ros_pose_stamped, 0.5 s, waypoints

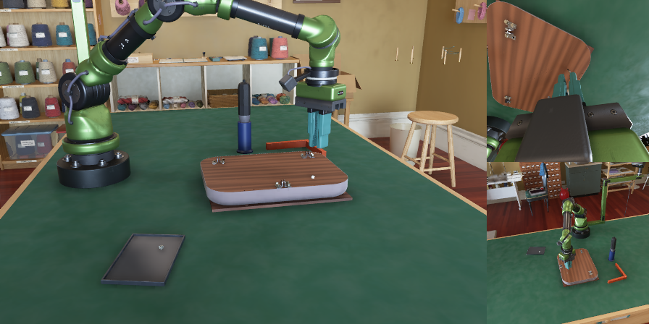R 501 -211 120, 0 0 -100, 58 -82 0, 10. Camera 200 -1078 375, 15 94 -32, 99 -16 -1
pose: {position: {x: 0.5012, y: -0.2108, z: 0.1198}, orientation: {x: 0.953, y: 0.302, z: 0.001, w: 0.001}}
gripper: {position: 0.0096}

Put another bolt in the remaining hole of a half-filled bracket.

pose: {position: {x: 0.4974, y: -0.2054, z: 0.0811}, orientation: {x: 0.856, y: 0.518, z: 0.001, w: 0.001}}
gripper: {position: 0.0098}
